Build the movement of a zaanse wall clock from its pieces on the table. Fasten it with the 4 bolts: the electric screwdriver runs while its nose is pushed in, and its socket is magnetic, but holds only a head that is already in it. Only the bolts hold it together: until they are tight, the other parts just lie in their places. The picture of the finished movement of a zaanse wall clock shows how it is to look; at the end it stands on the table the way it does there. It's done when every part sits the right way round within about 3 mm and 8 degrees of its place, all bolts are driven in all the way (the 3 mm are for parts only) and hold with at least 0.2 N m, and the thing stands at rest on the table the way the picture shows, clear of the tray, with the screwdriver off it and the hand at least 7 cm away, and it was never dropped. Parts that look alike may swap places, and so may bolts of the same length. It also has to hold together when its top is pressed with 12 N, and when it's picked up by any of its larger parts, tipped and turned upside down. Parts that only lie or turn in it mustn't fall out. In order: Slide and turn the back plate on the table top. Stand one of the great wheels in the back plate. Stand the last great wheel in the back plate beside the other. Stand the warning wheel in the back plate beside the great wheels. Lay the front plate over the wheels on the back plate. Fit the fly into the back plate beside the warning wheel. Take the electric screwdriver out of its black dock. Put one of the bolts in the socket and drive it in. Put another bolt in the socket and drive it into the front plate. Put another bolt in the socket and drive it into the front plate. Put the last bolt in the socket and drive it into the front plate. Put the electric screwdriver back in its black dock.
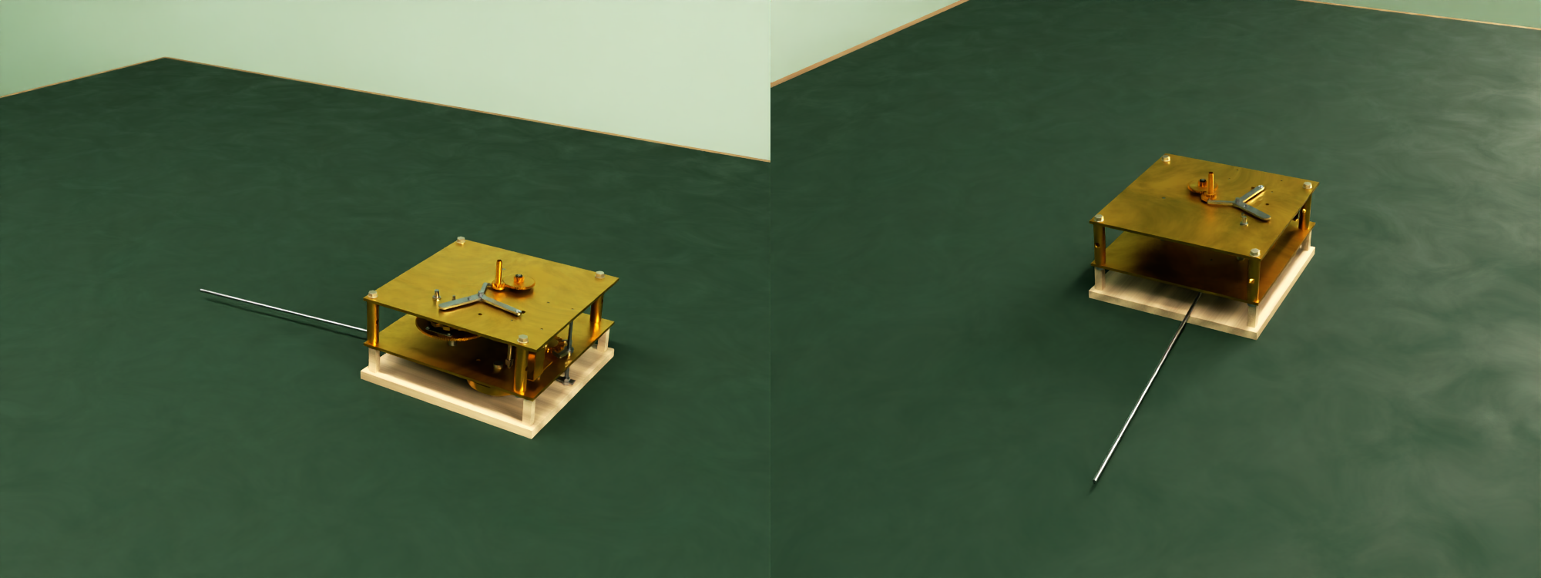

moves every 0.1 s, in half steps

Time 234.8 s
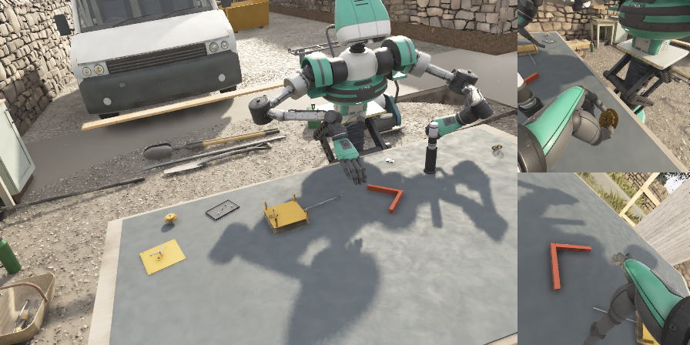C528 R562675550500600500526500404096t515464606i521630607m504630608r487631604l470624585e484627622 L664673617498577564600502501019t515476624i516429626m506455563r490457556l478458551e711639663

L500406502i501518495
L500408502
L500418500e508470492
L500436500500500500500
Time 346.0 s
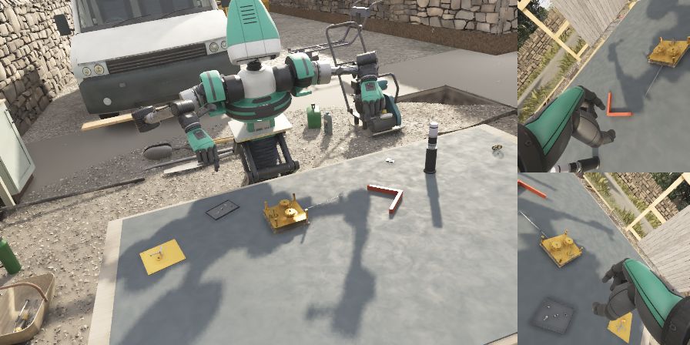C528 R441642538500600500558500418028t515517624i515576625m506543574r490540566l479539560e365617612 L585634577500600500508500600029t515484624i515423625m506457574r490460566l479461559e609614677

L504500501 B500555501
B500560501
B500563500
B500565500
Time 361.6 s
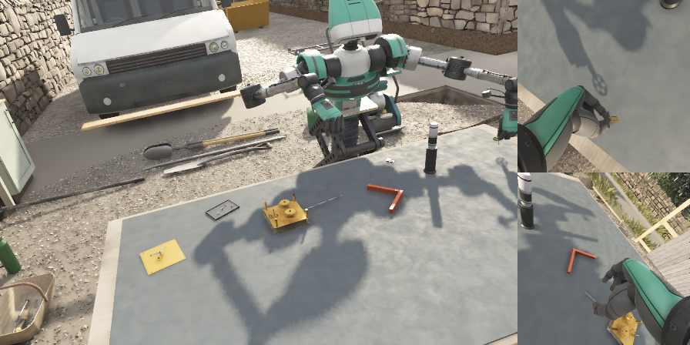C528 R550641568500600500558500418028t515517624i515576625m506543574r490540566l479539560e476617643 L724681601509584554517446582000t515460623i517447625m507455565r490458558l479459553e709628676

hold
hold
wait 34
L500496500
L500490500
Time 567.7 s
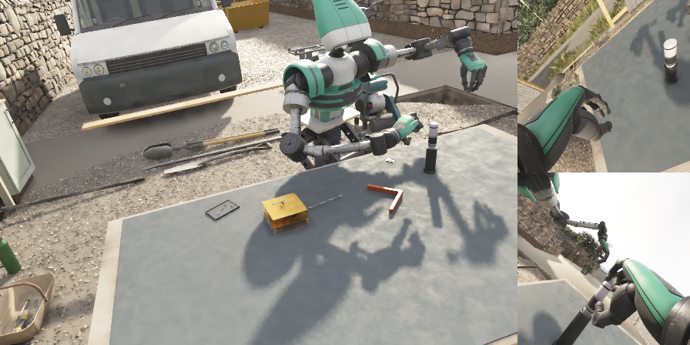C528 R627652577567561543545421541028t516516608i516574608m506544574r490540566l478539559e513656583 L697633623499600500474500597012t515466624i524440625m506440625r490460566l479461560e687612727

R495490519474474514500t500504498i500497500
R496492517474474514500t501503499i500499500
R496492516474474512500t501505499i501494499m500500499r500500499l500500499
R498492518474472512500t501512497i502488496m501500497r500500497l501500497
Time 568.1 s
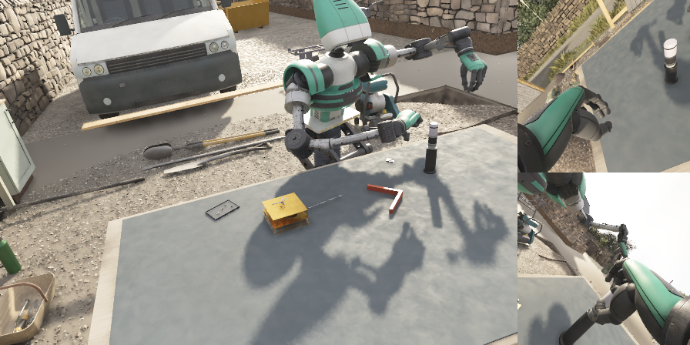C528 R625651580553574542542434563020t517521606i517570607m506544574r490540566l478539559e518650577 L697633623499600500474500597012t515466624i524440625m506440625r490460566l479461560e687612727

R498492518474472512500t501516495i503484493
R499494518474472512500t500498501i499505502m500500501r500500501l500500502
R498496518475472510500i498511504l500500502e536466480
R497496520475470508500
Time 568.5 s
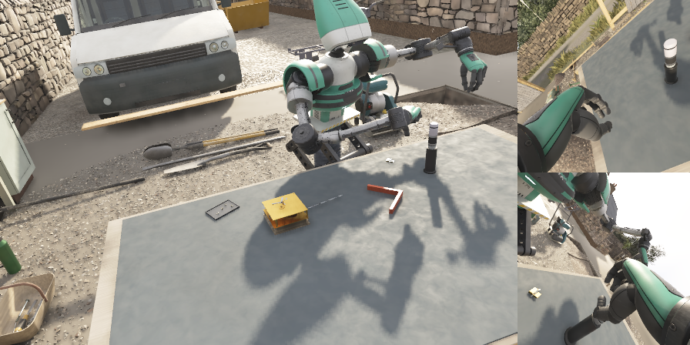C528 R624650584539584537532450581018t517524606i517571607m506544574r490540566l479539559e526644573 L697633623499600500474500597012t515466624i524440625m506440625r490460566l479461560e687612727

R497496522475470508500m500500501l500500501
R497498522475470508500
R497496522475470508500t500499500
R497496522475468508500
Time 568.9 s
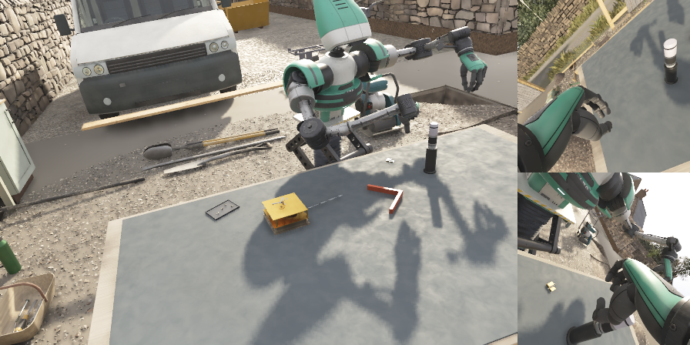C528 R623650588527592528515467593022t517522606i517572608m506544574r490540566l479539560e533639571 L697633623499600500474500597012t515466624i524440625m506440625r490460566l479461560e687612727

R495498521475468508500
R495498521478468507500
R495498521478468507500
R495498521478468507500
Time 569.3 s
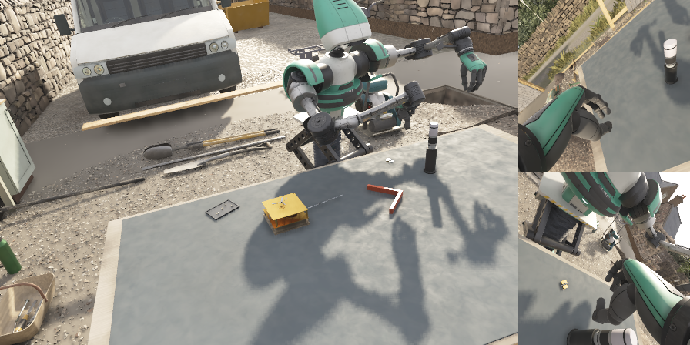C528 R622650592518597517494483598022t517521606i517572608m506544574r490540566l479539560e541635571 L697633623499600500474500597012t515466624i524440625m506440625r490460566l479461560e687612727

R494498523479466509500e533462494
R496498524481466510500e529448491
R496498524482466508500e527440490
R497500522482466508500e526440494
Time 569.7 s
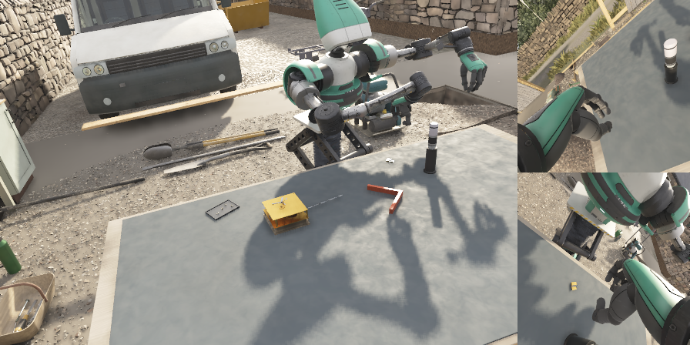C528 R620650596509599507471496596022t517521606i517572608m506544574r490540566l479539560e547626569 L697633623499600500474500597012t515466624i524440625m506440625r490460566l479461560e687612726

R495504521483466508500e527440499
R495504521483466510500e530442503
R494506523483466510500e533442508
R496510524484464513500e536444511
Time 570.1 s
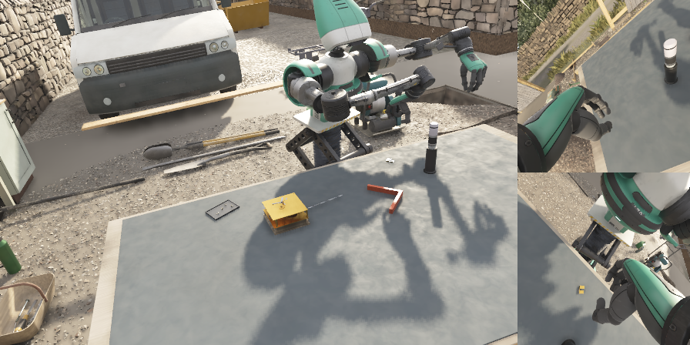C528 R619651600502600496449505586022t517521606i517572608m506544574r490540566l479539560e553614570 L697633623499600500474500597012t515466624i524440625m506440625r490460566l479461560e687612727

R496514524486466513500e539446516
R494520523486468513500e539458518
R494526523487470511500e538464520
R494544523489472512500e536482520
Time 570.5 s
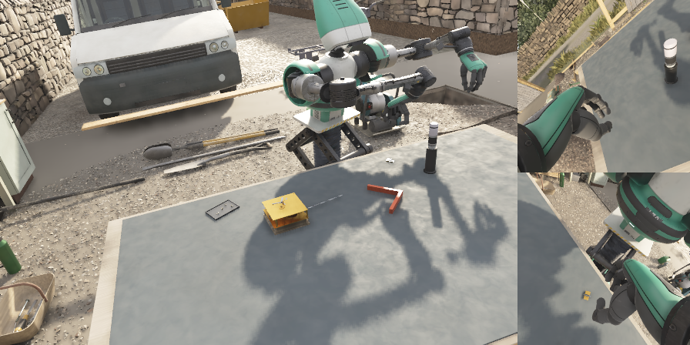C528 R618656604495599486430507571022t517521606i517572608m506544574r490540566l479539560e561604573 L697633623499600500474500597012t515466624i524440625m506440625r490460566l479461560e687612727

R495560521491478512500
R496578517495484511500e531526516
R497592514498488510500
R499596512498490508500
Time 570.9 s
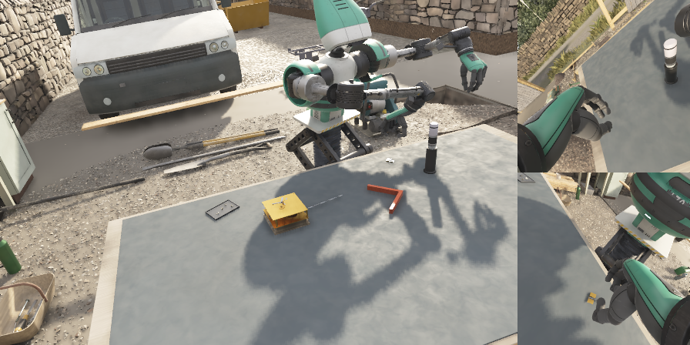C528 R617673607489598482422503562022t517521606i517572608m506544574r490540566l479539560e567608577 L697633623499600500474500597012t515466624i524440625m506440625r490460566l479461560e687612726

R499596512498492508500
R498590510499494506500e522542518
R496580507499494504500
R497562505
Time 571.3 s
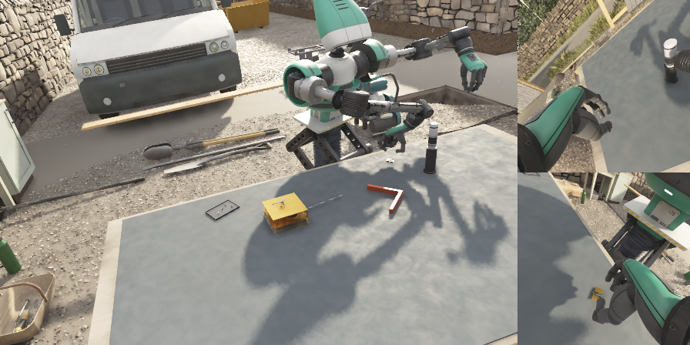C528 R616691609486597480419500559022t517521606i517572608m506544574r490540566l479539560e572618581 L697633623499600500474500597012t515466624i524440625m506440625r490460566l479461560e687612726

R497544503
R498528501
R498516501
R500506502
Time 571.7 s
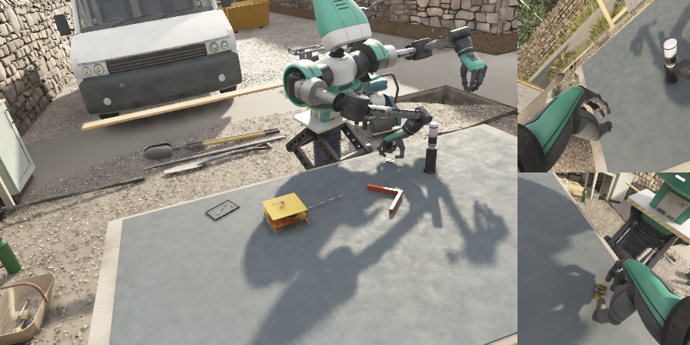C528 R616696609486597480419500559022t517521606i517572608m506544574r490540566l479539560e573622582 L697633623499600500474500597012t515466624i524440625m506440625r490460566l479461560e687612726

hold
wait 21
R500502500
R500506502
R500510502
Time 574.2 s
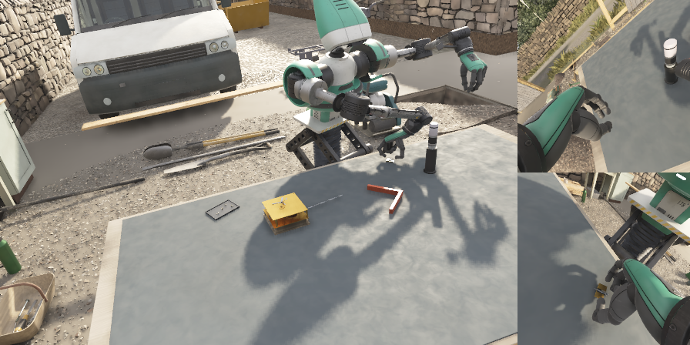C528 R616697610486597480419501559022t517521606i517572608m506544574r490540566l479539560e573622582 L697633623499600500474500597012t515466624i524440625m506440625r490460566l479461560e687612726

R500514502
R500516500
R500514500502500500500
R500510500
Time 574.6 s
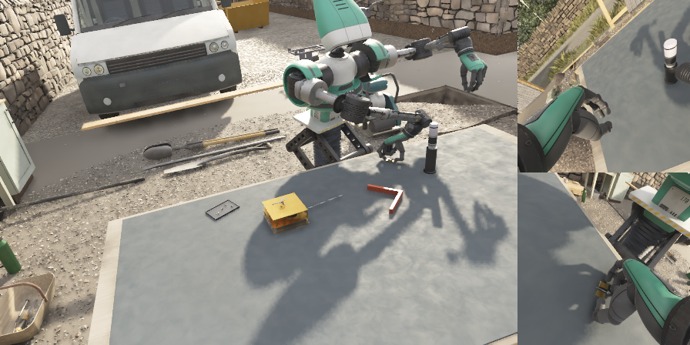C528 R616700610486597480419500559022t517521606i517572608m506544574r490540566l479539560e573624583 L697633623499600500474500597012t515466624i524440625m506440625r490460566l479461560e687612726

R500506502
R500504500
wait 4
Rt499500501
hold
R500502500
Re505494503
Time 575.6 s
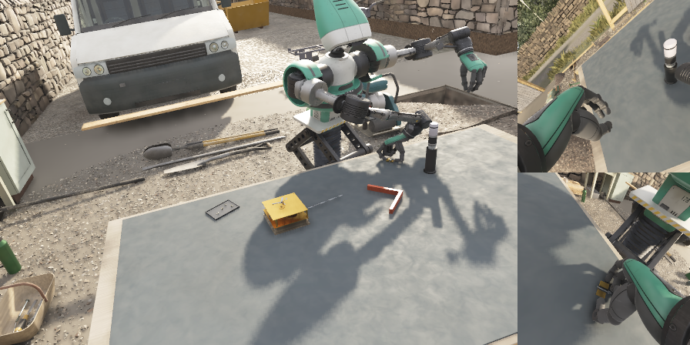C528 R616700610486597481419500559022t517521606i517572607m506544574r490540566l479539560e573624583 L697633623499600500474500597012t515466624i524440625m506440625r490460566l479461560e687612726

Rt500504499i501497499m500500499r500500499l500500499
Rt500507498i501494498m500500497r500500497l500500497
Rt500508498i501492498l501500497
Rm500500497r500500497l501501497
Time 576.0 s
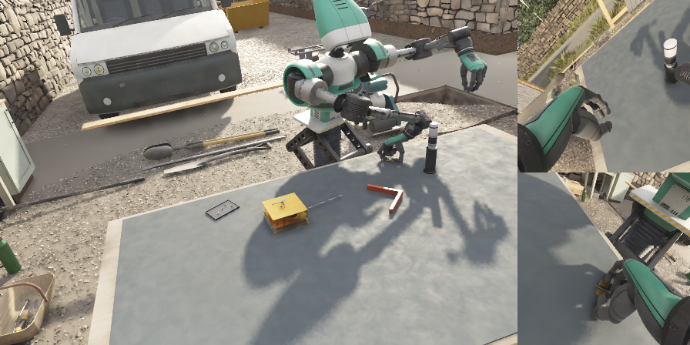C528 R616701610486597481419500559014t517526605i517567606m506544572r490540564l479539557e574624583 L697633623499600500474500597012t515466624i524440625m506440625r490460566l479461560e687612727

Rm500500497r500500497l501501497
Rt500504500i500497500m500500497r500500497
Ri500497500m500500497r500500497l500500498
Rt501504500i501496500m500500497r500500497l500500498
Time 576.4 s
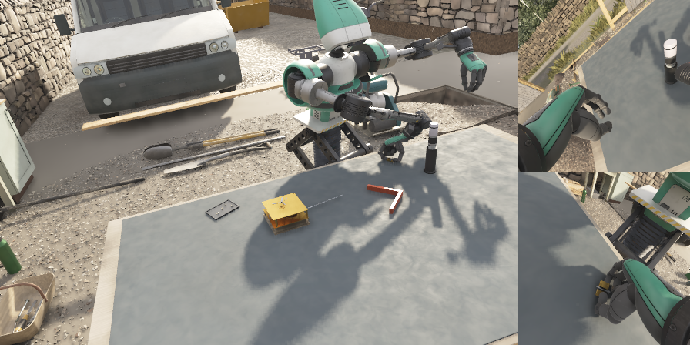C528 R616701610486597481419500559007t517532604i518563606m506544568r490540560l479540554e574624583 L697633623499600500474500597012t515466624i524440625m506440625r490460566l479461560e687612727

Rt501505500i501495499m500500497l500500498
Ri501495499m500500497r500501498l500501498
Rt500504500i500495499m500500497
Rt500504500i500495499m500501498
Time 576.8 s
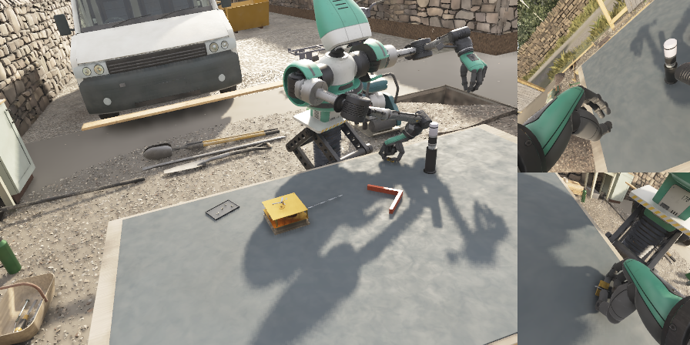C528 R616700610486597481419500559000t518537603i519559606m506544564r490541557l479541552e574623583 L697633623499600500474500597012t515466624i524440625m506440625r490460566l479461560e687612727

Rt500504500r499501499l500501499
Rt500504500i501495499m500501499
Rt500503500i501495498r500501499
Rt500503500r500502499
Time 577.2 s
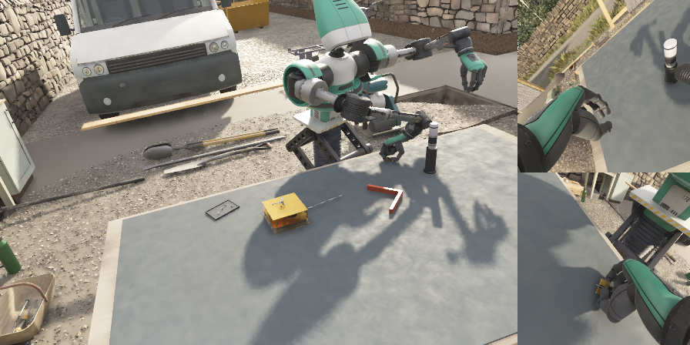C528 R616701610486597481419500559000t518541603i519556606m506545563r490542556l478542551e574624583 L697633623499600500474500597012t515466624i524440625m506440625r490460566l479461560e687612727

Rt500503500i501495498
hold
Rt500503500
Rt500504500i501495498
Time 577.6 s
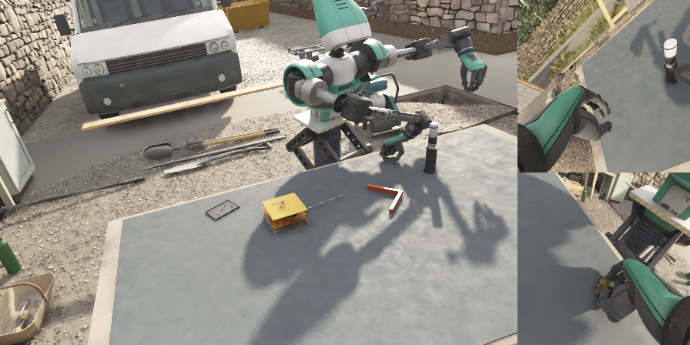C528 R616701610486597481419500559000t518541603i519555607m506545562r490543556l478542551e574624583 L697633623499600500474500597012t515466624i524440625m506440625r490460566l479461560e687612727

hold
Ri501494497
hold
Rt500504499i501493496
hold
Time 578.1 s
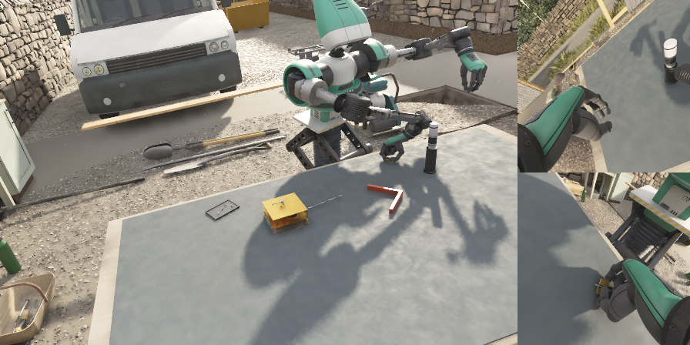C528 R616701610486597481419500559000t519542603i520555607m506545562r490543556l478542551e574623583 L697633623499600500474500597012t515466624i524440625m506440625r490460566l479461560e687612727

hold
Ri500494497
R498500500t500502500i500495497
R498498500i500496497
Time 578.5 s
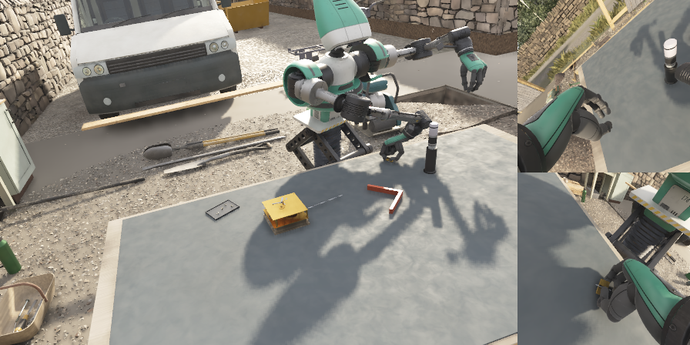C528 R616700610486597481419500559000t518542603i519555607m506545562r490543556l478542551e574623583 L697633623499600500474500597012t515466624i524440625m506440625r490460566l479461560e687612727

R498494500t500501501i501496498
R498490500i501497498
R500484500
R500480500m500500501
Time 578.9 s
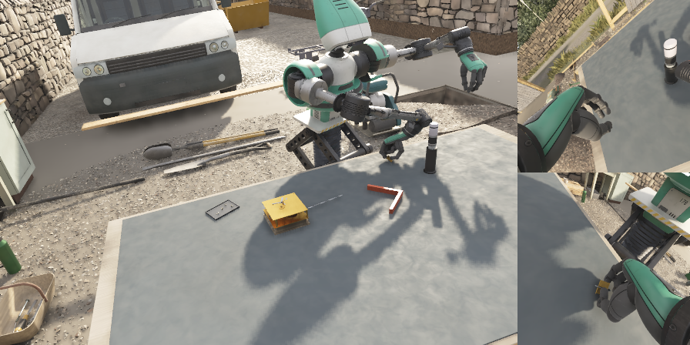C528 R616698610486597481419500559000t518541605i519555607m506545562r490543556l478542551e573623582 L697633623499600500474500597012t515466624i524440625m506440625r490460566l479461560e687612727

R500474502r500499501l500500501
R500472502
R502476500m500500501
R500484500
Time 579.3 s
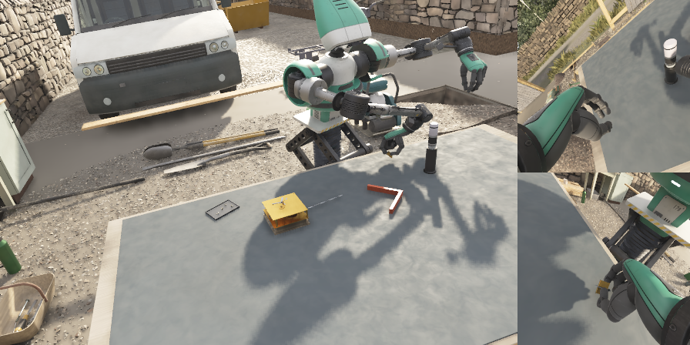C528 R616693610486597481419500559000t518541605i519555607m506545564r490542557l478542552e572620581 L697633623499600500474500597012t515466624i524440625m506440625r490460566l479461560e687612727

R500492502i500498499r500500501
R500496502m500500501l501499501
hold
hold
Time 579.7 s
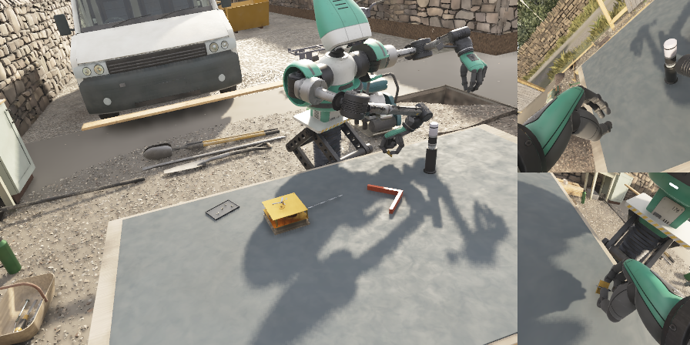C528 R616693610486597481419500559000t518541605i519555607m506545565r490542558l479541552e572620581 L697633623499600500474500597012t515466624i524440625m506440625r490460566l479461560e687612727

Rt500503499
hold
hold
Rt501502499
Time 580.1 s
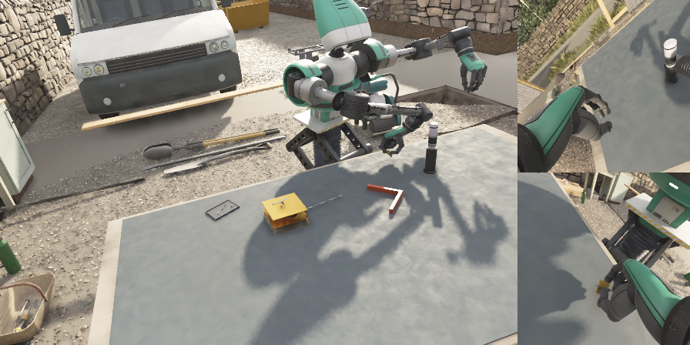C528 R616693610486597481419500559000t518541605i519555608m506545565r490542558l479541553e572620581 L697633623499600500474500597012t515466624i524440625m506440625r490460566l479461560e687612727

hold
hold
hold
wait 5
Rt500503498
